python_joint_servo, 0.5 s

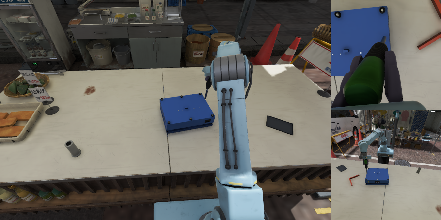R joints 2 52 -24 62 18 64 115, 759 -127 271, 33 8 -94, 27 -96 1, 30. Torso joints 556. Base. Camera 21 180 784, 69 -4 -72, -6 -100 0
arm.servo_j([0.034, 0.908, -0.414, 1.077, 0.310, 1.123, 2.016])
arm.gripper.move(0.030)
torso.move(0.556)
base.move(0.000, 0.000, 0.000)

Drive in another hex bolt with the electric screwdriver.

arm.servo_j([0.187, 0.668, -0.235, 1.493, 0.305, 1.046, 1.461])
arm.gripper.move(0.000)
